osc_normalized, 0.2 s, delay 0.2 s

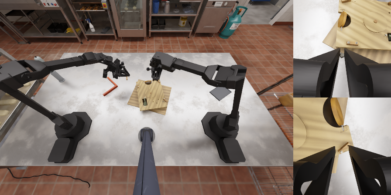R 392 -64 876, 23 -5 -97, 97 -8 23, 20. L 387 131 897, 8 -64 -77, -99 -15 2, 6. Head 0 60. Camera -93 0 1412, 50 0 -87, 0 -100 0

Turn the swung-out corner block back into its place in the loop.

[0.024, -0.021, -0.019, 0.042, 0.048, -0.201, 0.41, 0.000, 0.000, 0.000, 0.000, 0.000, 0.000, 1.00, 0.000, 0.000]
